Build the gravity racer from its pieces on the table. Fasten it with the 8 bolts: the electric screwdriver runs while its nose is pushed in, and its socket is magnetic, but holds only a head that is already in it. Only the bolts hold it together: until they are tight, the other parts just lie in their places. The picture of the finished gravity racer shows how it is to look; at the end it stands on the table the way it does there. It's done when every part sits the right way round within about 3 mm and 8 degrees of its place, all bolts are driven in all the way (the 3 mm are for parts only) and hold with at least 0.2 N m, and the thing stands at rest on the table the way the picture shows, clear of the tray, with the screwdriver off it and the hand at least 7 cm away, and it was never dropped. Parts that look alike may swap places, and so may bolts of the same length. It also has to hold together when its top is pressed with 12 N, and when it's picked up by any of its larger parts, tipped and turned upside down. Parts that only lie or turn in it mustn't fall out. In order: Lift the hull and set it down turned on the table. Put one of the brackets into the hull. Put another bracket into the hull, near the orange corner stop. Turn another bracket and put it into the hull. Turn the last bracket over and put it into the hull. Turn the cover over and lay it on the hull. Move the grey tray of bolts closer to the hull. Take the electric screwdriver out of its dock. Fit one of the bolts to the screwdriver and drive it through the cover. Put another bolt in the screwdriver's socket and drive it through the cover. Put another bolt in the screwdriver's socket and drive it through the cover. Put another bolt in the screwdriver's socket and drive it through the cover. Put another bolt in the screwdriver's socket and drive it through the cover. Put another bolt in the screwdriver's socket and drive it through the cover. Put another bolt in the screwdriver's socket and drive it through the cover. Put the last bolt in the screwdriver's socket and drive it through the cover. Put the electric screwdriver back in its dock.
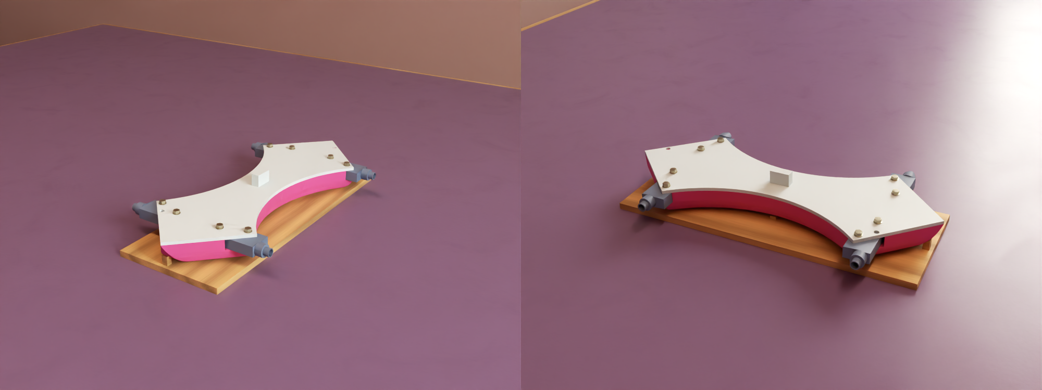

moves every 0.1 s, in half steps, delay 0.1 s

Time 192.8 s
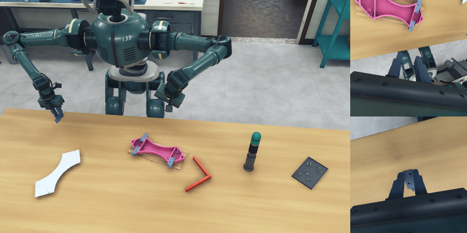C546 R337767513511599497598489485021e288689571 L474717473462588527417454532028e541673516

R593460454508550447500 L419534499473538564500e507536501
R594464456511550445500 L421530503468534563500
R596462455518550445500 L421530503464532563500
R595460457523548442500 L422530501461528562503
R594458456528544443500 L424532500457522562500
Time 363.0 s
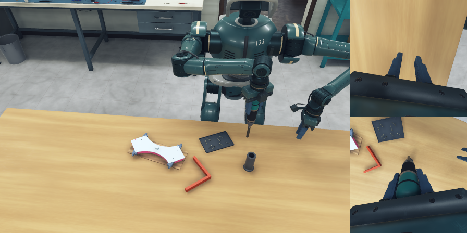C546 R567708457500600500593500538036e500668481 L631761465478597488521517596024e701684512

R478498603502498499500e457492516 L493528525521424515492
R483498583 L494522518518438512500
R487498557 L497516512514456507500
R494498531 L499508507508476503500
L499502503503490503500
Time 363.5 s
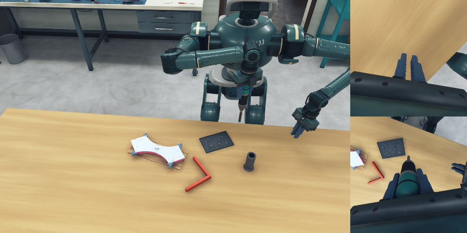C546 R562708478501600501592499539036e489667485 L629767470474596490464500593012e701687513

hold
L500500500
hold
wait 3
B500498500
B500494500
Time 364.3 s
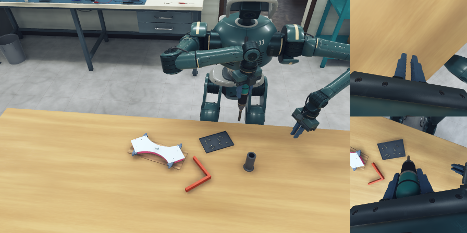C546 R562708478501600501592499538036e489667485 L629767470473596490462499592012e701688513

R498498501 B500490500
B500487500
B499484500
B499480501
B500477501
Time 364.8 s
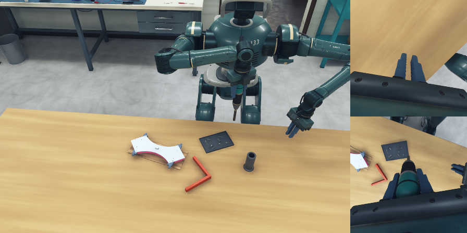C546 R555708479500600501592499539036e483667486 L622767471473596490462499592012e696688514

B500474500
R500498500 B499471500
B499469500
B499467501
B499466501
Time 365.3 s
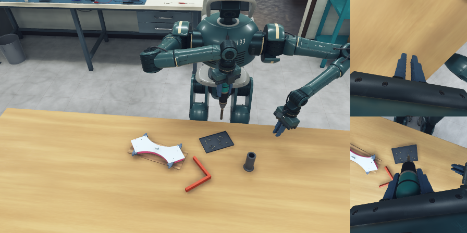C546 R540708482501600501592499539036e469667488 L607767474473596490462499592012e681688517

B499464501
B500463500
B500462500
B499462501
B499462501
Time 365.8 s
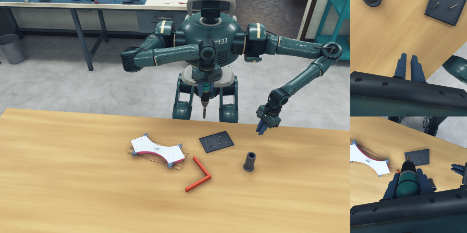C546 R520709485501600501592499539036e449667490 L587767477473596490462499592012e661687520

B499462500
B499463500
B499464501
B499466501
B499468500
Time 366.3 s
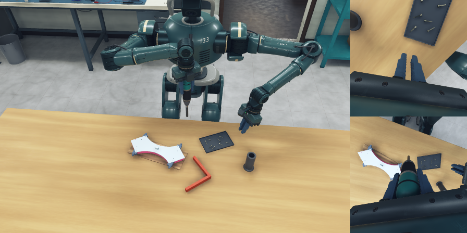C546 R500708488501600501592499539036e429667493 L567767480473596490461499592012e641687523

B499469500
B500472501
B500475501
B500478500
B499481500
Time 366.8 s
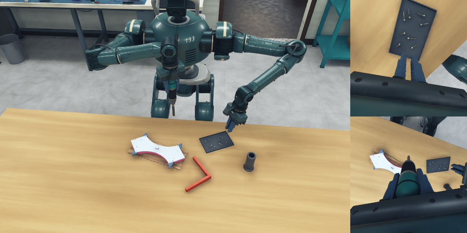C546 R485708490501600501592499539036e413667495 L552767482473596490461499592012e625687526

B499484500
B500487500
B500491500
B500496500
hold
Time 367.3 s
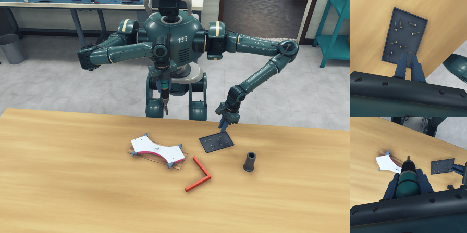C546 R478709491501600501592499539036e405667497 L545767483474596490461499592012e617687527

hold
hold
hold
hold
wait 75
R500500500 L500500500500498500500
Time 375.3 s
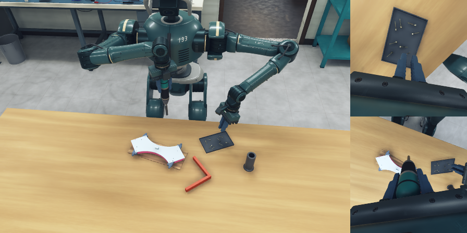C546 R478708491501600501592499539036e405667497 L545767483473596490461499592012e617688527

R498508501 L500500500504488498500
R496518500 L497502499508476499500
R491534499500502500500 L497506497513456499500
R489544500501504502500 L494508496518436497500
R491538499 L492508497519424494500
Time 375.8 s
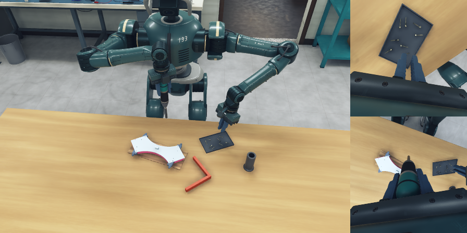C546 R477715491500600501592499538036e404669496 L544767483477597491439493579012e616687525

R494526501 L492506497518420492503
R496510502 L493506499517420493500e481494460
L493508499517418493500
L494508496514418492495
L492510497511418491500
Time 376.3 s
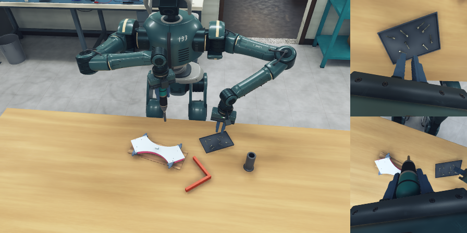C546 R475720491500600501593500538036e402672496 L542769482490599495401491514015e611687514

L492508497509422492500e476500464
L494506496507428491500
L497504497505444491500
L497504499503464497500
R500498500 L499502498502482499500
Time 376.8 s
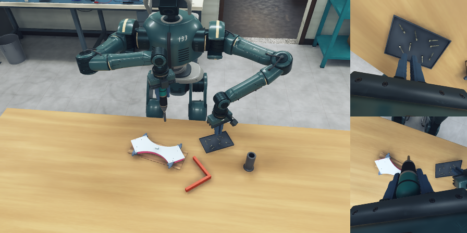C546 R475720491500600501593500538036e402672496 L540771481500600499412500452009e605688506

hold
hold
hold
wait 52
L500504500
L503512497
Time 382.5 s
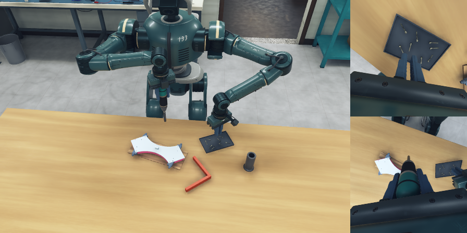C546 R475720491500600501593500538036e402672496 L540772481501600500415500448009e605688505

L503522492500502500500
L502530490
L503530492498502501500
L501524497
L499518498
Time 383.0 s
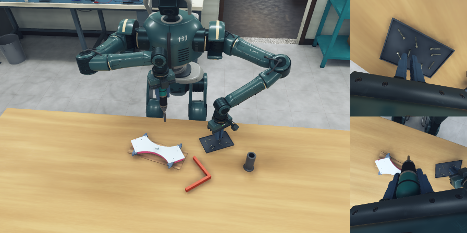C546 R475720491500600501593500538036e402672496 L541778479500600499414500449009e604690504

L502514499
L502510499
hold
hold
L500500500500500500503
L500500500500500500503
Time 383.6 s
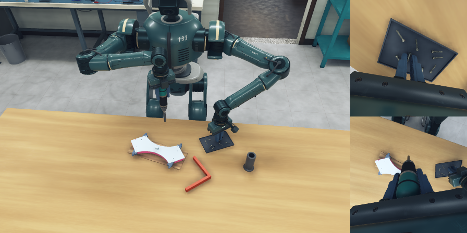C546 R475720491500600501593500538036e402672496 L541781479500600499414500449009e603692503

L500500500500500500491
hold
hold
hold
hold
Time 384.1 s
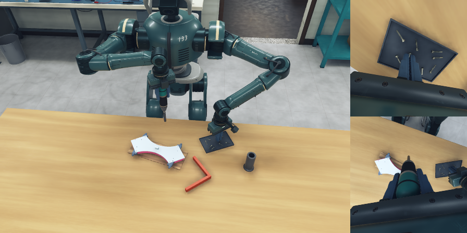C546 R475720491500600501593500538036e402672496 L541781479500600499414500449002e603692503

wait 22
L500498500
L500490500e499490498
L495478498499504503500
L483466492499516509500
L468462485500530520500
L448464479500546530500
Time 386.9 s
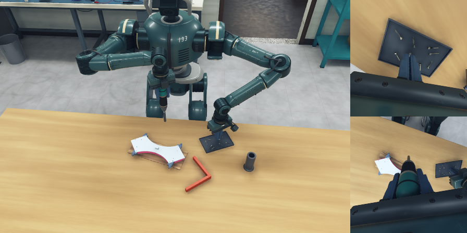C546 R475720491500600501593500538036e402673496 L539776478497600499411497454002e604690504

L432468477497558538500
L429474480490562543500
L428478485485562546500
L428478489478560546500
L428480494475560548500
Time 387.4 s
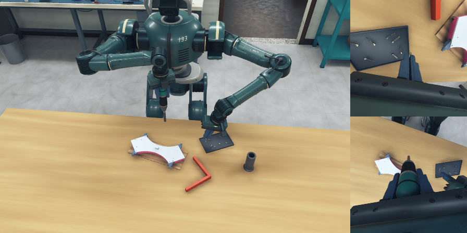C546 R475720491500600501593500538036e402673496 L522768473463593504407463504002e604690504

L431484501470558547500
L433486507466552547500
L434488513462550549500
L435490517458546548500
L438494522454542550500
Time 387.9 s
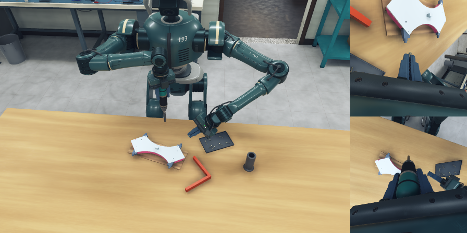C546 R475720491500600501593500538036e402673496 L504764474429570509447439559002e603700504

L440498528449538550500
L442500533448532551500
L443500539446528551500
L445504545443524550500
L449506548446518547500
